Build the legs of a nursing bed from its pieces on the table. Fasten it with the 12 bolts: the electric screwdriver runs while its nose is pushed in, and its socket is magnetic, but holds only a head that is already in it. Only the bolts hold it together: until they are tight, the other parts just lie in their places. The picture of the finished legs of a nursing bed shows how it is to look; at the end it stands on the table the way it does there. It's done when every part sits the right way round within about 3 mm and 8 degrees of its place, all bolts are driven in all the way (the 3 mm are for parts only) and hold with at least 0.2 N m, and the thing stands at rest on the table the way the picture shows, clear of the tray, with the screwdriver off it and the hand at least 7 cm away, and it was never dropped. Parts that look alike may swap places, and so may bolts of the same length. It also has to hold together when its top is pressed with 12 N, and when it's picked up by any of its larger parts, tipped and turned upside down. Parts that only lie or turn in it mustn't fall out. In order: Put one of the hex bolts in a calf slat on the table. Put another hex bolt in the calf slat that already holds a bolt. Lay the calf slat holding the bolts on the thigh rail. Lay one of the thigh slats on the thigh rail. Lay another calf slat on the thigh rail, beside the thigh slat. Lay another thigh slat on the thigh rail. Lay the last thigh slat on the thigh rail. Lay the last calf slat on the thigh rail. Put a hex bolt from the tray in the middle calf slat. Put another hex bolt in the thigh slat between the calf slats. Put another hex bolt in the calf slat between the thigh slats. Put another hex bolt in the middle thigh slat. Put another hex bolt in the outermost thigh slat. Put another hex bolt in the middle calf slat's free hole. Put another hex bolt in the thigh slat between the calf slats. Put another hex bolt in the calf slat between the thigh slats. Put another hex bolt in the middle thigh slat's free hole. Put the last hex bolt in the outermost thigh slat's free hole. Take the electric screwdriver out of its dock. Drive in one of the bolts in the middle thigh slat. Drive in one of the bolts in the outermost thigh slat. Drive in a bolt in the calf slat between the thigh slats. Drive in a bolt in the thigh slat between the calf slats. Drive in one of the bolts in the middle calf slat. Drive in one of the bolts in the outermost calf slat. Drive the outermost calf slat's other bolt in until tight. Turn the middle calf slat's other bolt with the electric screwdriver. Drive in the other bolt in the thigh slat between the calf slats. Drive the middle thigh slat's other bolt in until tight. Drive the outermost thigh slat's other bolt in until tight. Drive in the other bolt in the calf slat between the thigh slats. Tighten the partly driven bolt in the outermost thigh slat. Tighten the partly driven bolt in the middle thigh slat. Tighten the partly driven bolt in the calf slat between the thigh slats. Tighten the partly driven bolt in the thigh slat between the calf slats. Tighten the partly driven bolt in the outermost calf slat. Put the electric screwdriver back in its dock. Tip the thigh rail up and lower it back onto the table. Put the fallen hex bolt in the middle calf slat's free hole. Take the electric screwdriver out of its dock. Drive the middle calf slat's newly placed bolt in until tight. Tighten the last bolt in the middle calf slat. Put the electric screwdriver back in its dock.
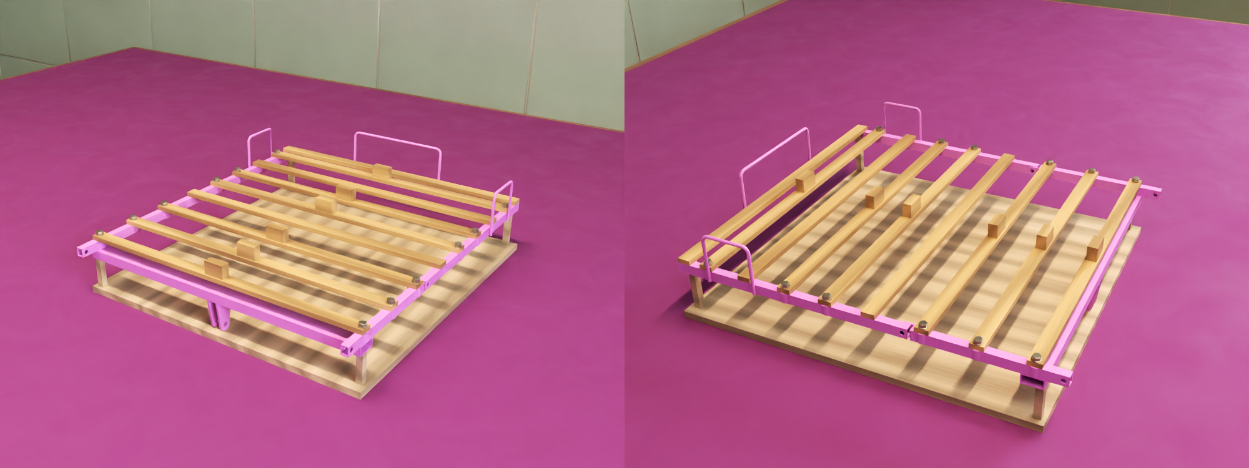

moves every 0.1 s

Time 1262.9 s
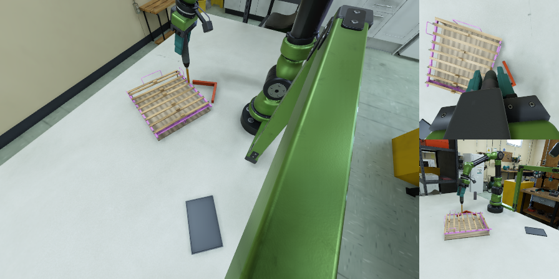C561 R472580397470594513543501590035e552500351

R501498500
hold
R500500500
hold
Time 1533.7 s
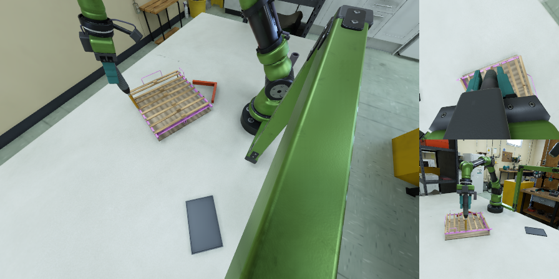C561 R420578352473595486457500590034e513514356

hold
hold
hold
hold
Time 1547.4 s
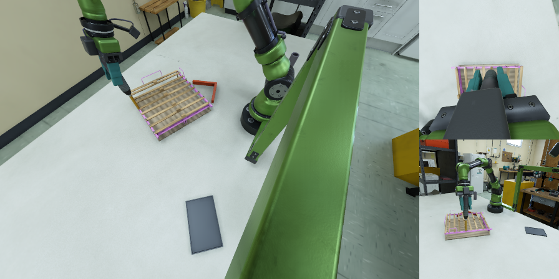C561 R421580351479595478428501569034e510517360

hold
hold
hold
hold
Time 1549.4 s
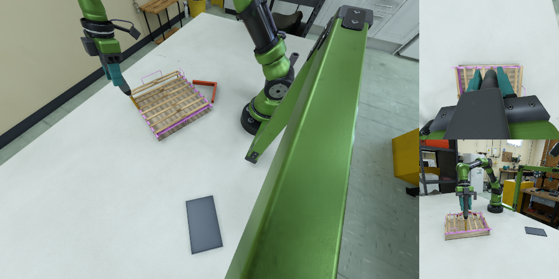C561 R421581351479595478428500569034e510517360

R501500499500495500500
R501498499
R501498499499498500500
R500496499
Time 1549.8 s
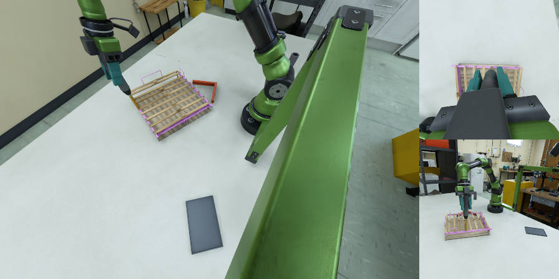C561 R421580351480595477425500566034e510517360

R500493500
R501492497
R502494495
R502496494
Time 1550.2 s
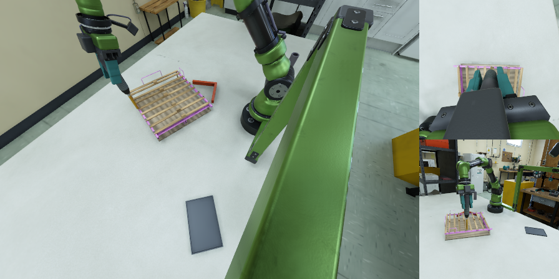C561 R421577349480595476425501566034e510517360

hold
hold
hold
hold
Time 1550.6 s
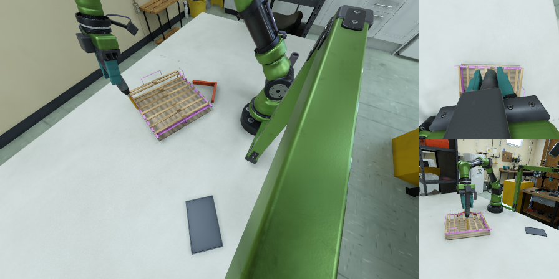C561 R421577349480595476425501566034e510516359

hold
hold
hold
hold
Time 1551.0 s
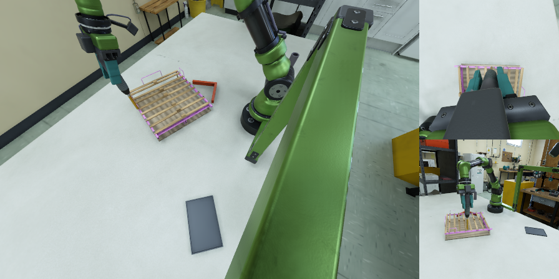C561 R421577349480595476425501566034e510516359

hold
hold
hold
hold
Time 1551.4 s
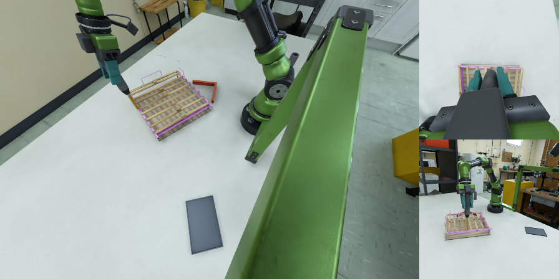C561 R421577349480595476425501566034e510516359

hold
hold
hold
hold
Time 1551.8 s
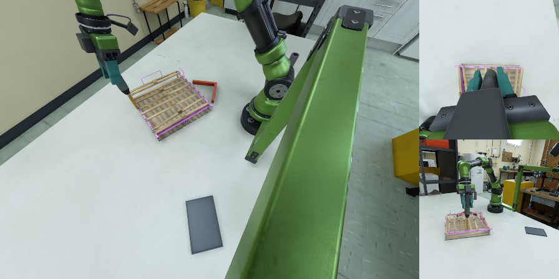C561 R421577349480595476425501566034e510516359

hold
hold
hold
hold
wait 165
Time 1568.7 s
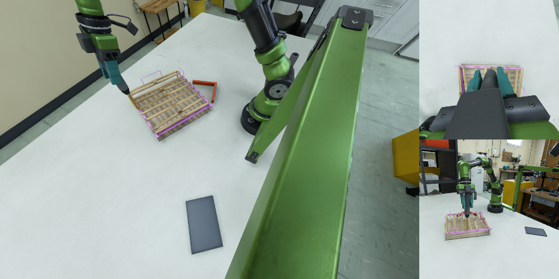C561 R421577349480595476425501566034e510516359

R501497499500501500500
R504495495500503500500
R509492488500507500500
R516489479501514500500
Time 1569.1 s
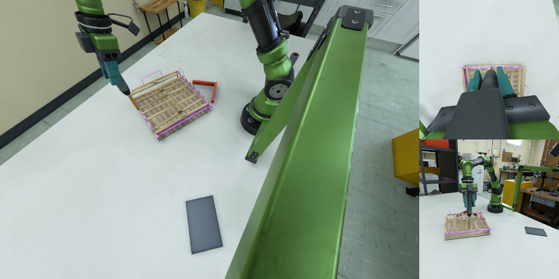C561 R424575346478595478430500571034e513514358

R522488471500520500500
R527492464500524500500
R528498465500525499500
R523504471500521499500
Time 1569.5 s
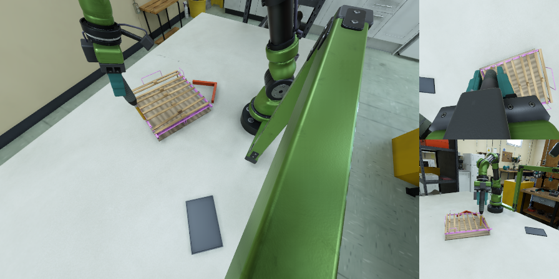C561 R435573331472595487458500591034e526506349

R516508480499515500500
R509508488500509500500
R504505494
hold
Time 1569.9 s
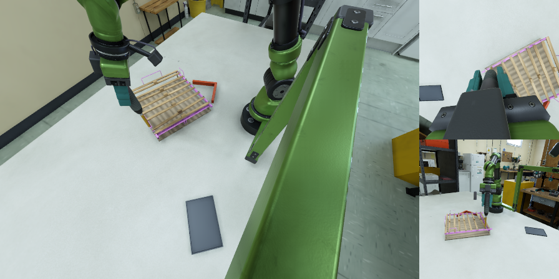C561 R438576327471595491468500595034e530504346

R500500500
hold
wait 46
R500499500499501500500
R501499500499507500500
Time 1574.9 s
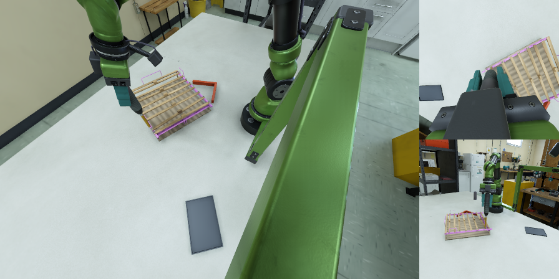C561 R438576327471595490469500595034e529504347

R502499501500514500500
R503499501501520500500
R504500501500522500500
R503501500500516500500
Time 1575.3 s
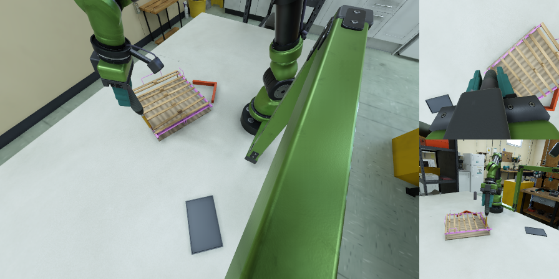C561 R439576327469595497490500600034e531504345

R502501501500509500500
R501501500
R500501500
R500501500
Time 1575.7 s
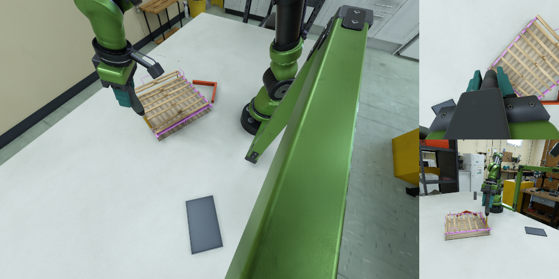C561 R440577327469595501502500600034e531504344

R500501500
hold
hold
hold
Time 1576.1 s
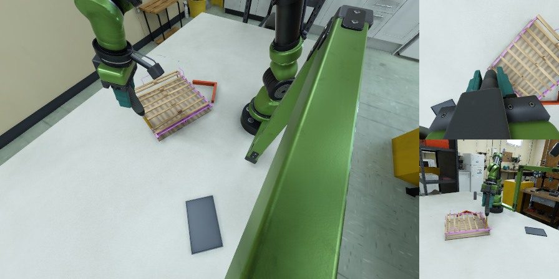C561 R440578327469595501502500600034e531504344

hold
R500500501
R499501502
R498501502
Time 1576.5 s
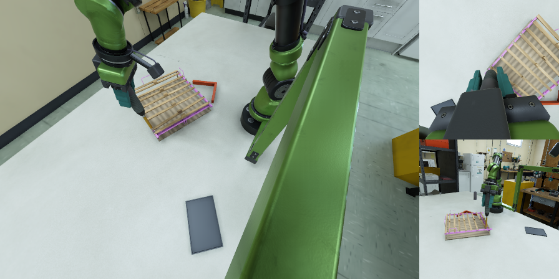C561 R440578328469595500502500600034e531504344

R498501502
R498501502
R498501503
R498501503
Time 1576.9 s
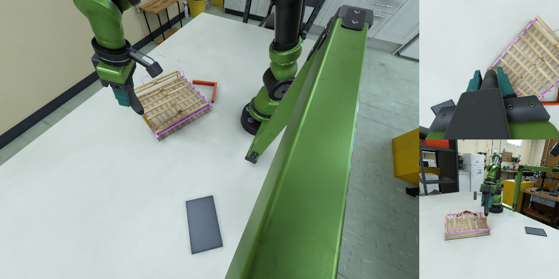C561 R439577329469595500502500600034e530504344

R498501502
R498501502
R498501502
R498501503
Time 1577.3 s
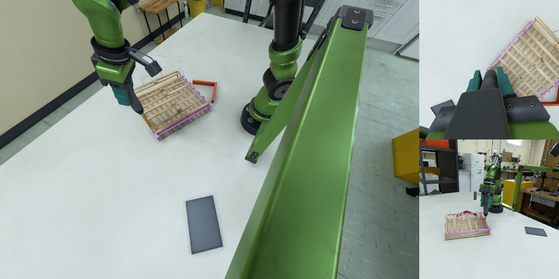C561 R438578329470595500502501600034e529505345

R498500503
R498500504
R497501504
R498500503
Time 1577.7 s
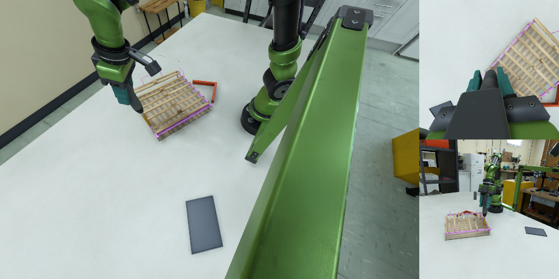C561 R437578331469595500502500600034e529505345

R498498502
R499498501
R500500500
R500501499
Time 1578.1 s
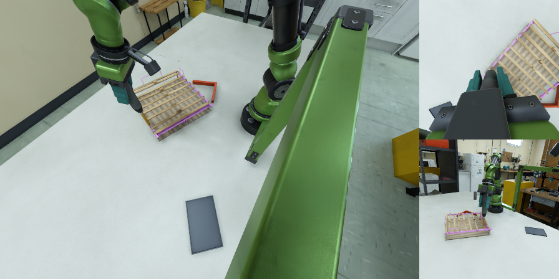C561 R437578331469595501502500600034e529505345

R500501499
R500500500
hold
hold
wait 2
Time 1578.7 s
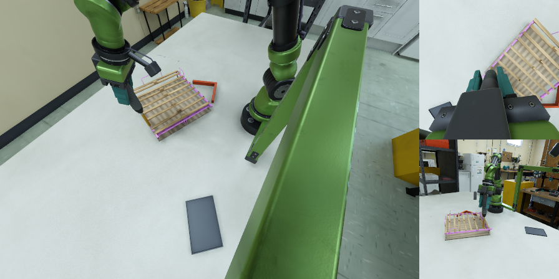C561 R437579331469595501502500600034e529505345

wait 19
R501498500
hold
hold
hold
R501500500
hold
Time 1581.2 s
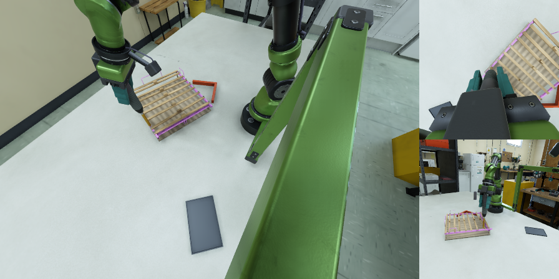C561 R437579331469595501502500600034e529505345

R500500500
hold
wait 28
R500498500
hold
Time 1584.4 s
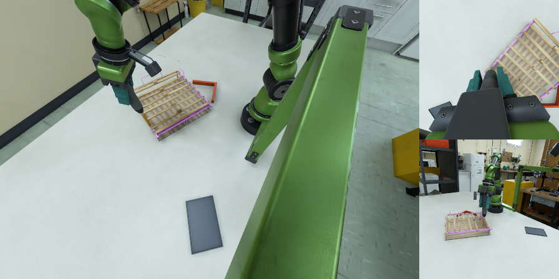C561 R437579331469595501502500600034e529505345

hold
hold
R500500500
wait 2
R500500500
hold
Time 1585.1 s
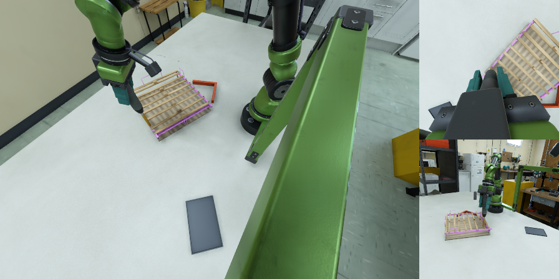C561 R437579331469595501502500600034e529505345

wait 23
R500500500
R500501500
R501502500
R501502500
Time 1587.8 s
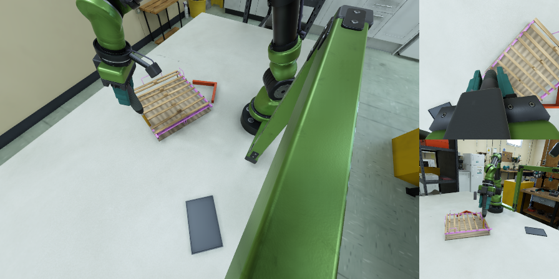C561 R437579331469595501502500600034e529505345

R501502500
R500502500
R500501500
hold
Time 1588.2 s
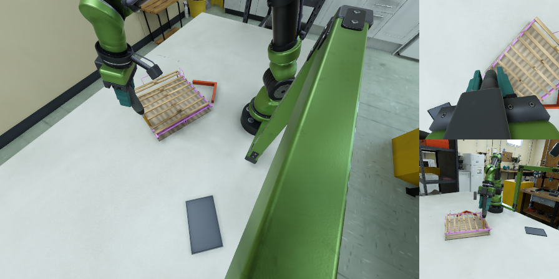C561 R437581331469595501502500600034e528505345

hold
hold
R500500500
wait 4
R500500500
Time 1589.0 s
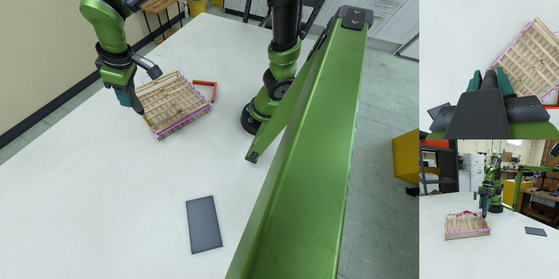C561 R437581331469595501502500600034e528505345

hold
hold
hold
hold
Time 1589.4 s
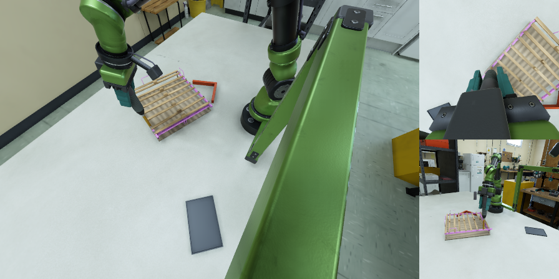C561 R437581331469595501502500600034e528505345

hold
hold
hold
R501501499
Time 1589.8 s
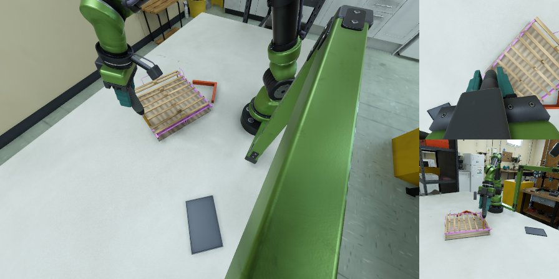C561 R437581331469595501502500600034e528505345

hold
R500501500
hold
hold
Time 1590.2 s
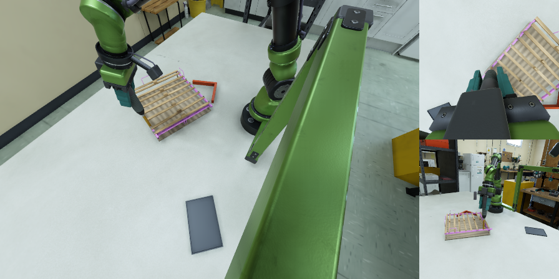C561 R437581331469595500502500600034e528505345

R500502500
hold
hold
hold
